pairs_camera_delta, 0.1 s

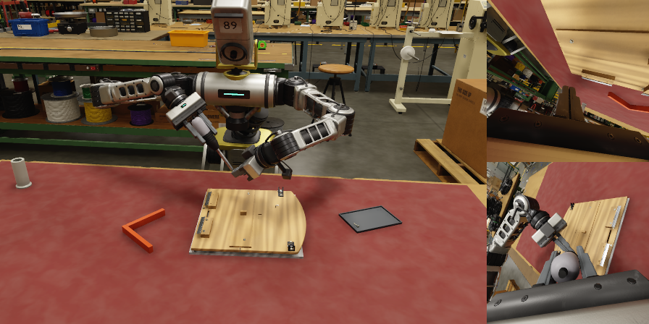R -102 -76 1132, 66 74 -15, -75 62 -22, 33. L -19 30 1171, -61 34 71, -46 58 -67, 1. Base. Camera 628, 0 -91 -42

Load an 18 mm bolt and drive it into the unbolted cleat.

R: position x=+0 y=+0 z=+0 rotation rx=-1.7 ry=-2.4 rz=-1.2 grip=-9 | L: position x=-2 y=-1 z=+0 rotation rx=+1.2 ry=+1.7 rz=+0.9 grip=-1
